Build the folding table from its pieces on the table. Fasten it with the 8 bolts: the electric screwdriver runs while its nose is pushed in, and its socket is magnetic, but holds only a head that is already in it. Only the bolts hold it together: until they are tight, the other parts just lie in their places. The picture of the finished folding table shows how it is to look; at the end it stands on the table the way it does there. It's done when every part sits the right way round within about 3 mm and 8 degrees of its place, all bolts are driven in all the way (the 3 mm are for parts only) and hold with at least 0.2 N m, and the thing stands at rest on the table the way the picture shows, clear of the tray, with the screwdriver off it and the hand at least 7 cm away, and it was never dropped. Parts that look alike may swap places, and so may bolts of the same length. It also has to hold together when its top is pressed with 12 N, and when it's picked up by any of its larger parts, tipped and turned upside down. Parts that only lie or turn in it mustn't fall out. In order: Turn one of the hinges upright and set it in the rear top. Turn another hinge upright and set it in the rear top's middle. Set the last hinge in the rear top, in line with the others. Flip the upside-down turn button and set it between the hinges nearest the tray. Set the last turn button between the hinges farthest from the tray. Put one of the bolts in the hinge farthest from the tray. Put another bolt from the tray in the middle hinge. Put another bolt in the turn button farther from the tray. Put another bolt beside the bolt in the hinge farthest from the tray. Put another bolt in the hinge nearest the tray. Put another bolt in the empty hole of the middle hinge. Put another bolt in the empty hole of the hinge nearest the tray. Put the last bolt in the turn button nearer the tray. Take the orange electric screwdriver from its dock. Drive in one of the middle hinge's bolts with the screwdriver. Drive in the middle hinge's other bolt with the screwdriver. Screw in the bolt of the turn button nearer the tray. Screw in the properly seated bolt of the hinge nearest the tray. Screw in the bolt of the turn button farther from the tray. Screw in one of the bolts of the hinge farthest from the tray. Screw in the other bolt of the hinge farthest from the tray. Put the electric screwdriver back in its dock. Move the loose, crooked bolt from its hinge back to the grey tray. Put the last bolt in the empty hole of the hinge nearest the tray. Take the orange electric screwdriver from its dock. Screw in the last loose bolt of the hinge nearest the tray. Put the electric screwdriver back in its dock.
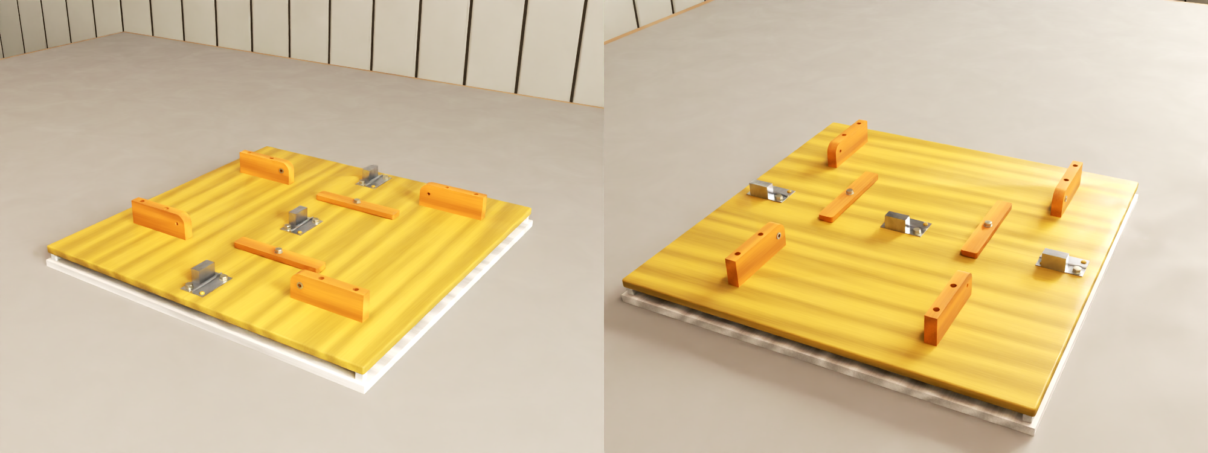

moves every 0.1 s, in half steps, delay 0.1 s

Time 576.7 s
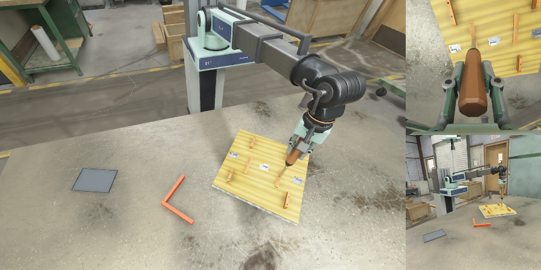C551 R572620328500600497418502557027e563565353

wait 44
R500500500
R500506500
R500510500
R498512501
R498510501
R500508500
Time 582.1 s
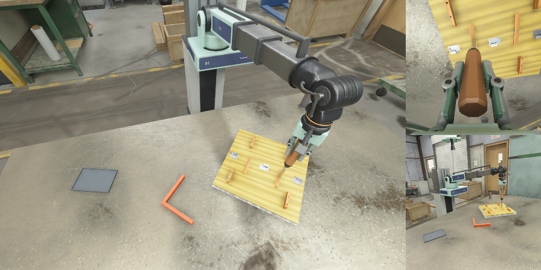C551 R572622328500600498418501557027e563567352

hold
hold
R500502500
R500504500
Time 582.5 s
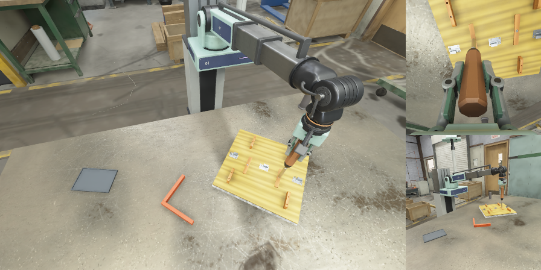C551 R572622328500600498418501557027e563567352

R500508500
R500510500
hold
hold
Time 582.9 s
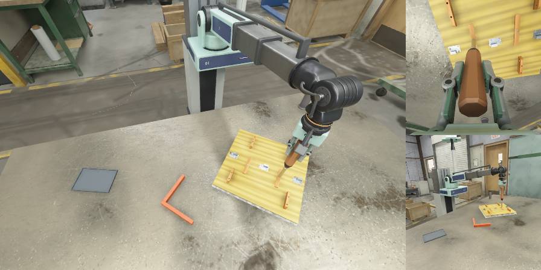C551 R572623328500600498418502557027e563568352

hold
R500506500
hold
hold
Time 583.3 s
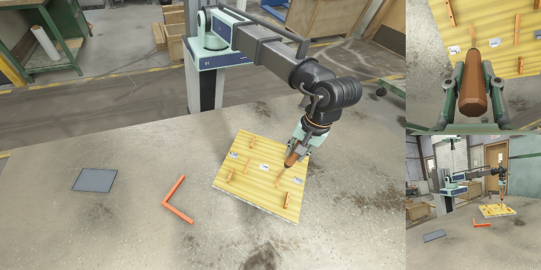C551 R572623328500600498418502557027e563568352

hold
R500506500
R500508500
R500510500
hold
R499508498
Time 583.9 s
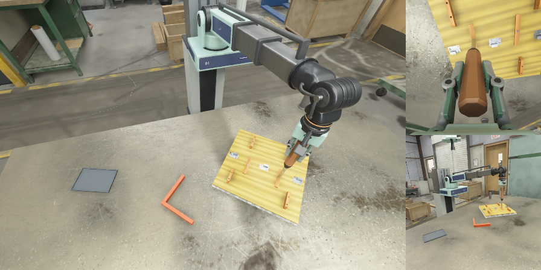C551 R572624328500600497418502557027e563568352

R499508498
R501510497
hold
hold
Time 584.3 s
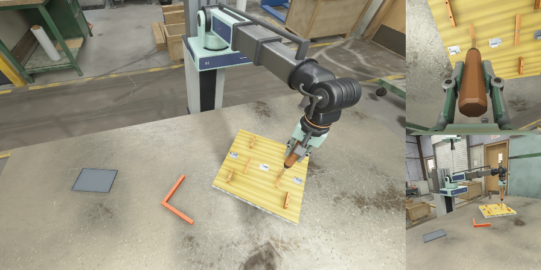C551 R572624328500600498418502557027e563569352

R502510499
hold
R500510500
hold
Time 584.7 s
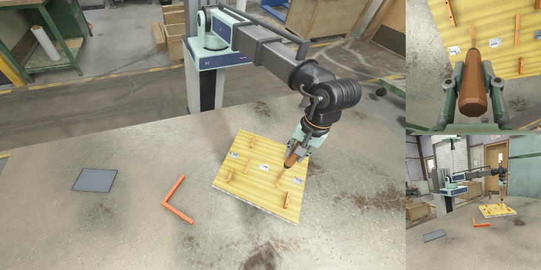C551 R572624328500600498418501557027e564569352

R499510498
hold
hold
R500512500
